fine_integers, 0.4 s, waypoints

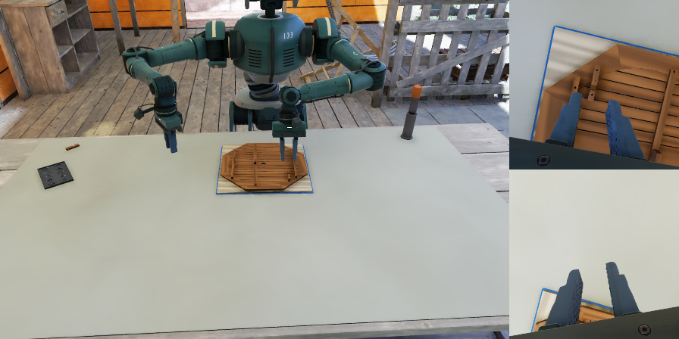R 479 -360 145, 1 0 -100, -86 -50 -1, 28. L 474 31 84, 31 -1 -95, -4 -100 0, 28. Base. Camera 1610 -129 793, -83 3 -55, 5 100 -1
47934,-36041,14486,-27196,15658,-160,2786,47357,3124,8412,30978,-692,4920,2845,0,0,0

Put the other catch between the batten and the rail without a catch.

47937,-36040,14484,-27198,15657,-160,2786,46812,3229,10177,31000,-679,4882,4218,0,-15,-1
